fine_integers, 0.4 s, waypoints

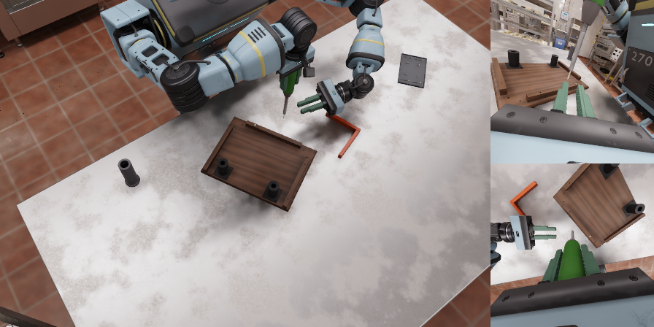R 434 41 1028, 0 0 -100, -1 -100 0, 33. L 443 110 867, -27 -96 -9, -96 26 8, 16. Base. Camera 986 -524 1961, -39 29 -88, 59 81 1
43391,4127,102789,-31411,147,-25,3346,44264,10992,86700,11121,-13461,9105,1608,0,0,0

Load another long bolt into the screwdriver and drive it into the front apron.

48746,4060,100426,-31386,187,123,0,45943,20321,85608,16511,-10123,8312,1761,21,-30,0
